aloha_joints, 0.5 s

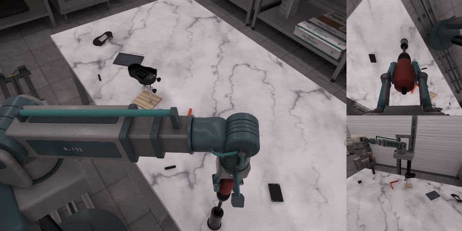R joints 43 100 42 42 1 -100 -99, 447 -362 286, 1 1 -100, -83 55 0, 37. Torso joints 691. Base. Camera 141 -568 972, 36 54 -76, 83 -56 0
[0.746, 1.741, 0.042, 0.042, 0.015, -1.742, -1.729, 0.39, 0.691, 0.000, 0.000, 0.000]

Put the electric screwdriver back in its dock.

[0.746, 1.697, 0.041, 0.041, 0.014, -1.698, -1.730, 0.01, 0.691, 0.000, 0.000, 0.000]
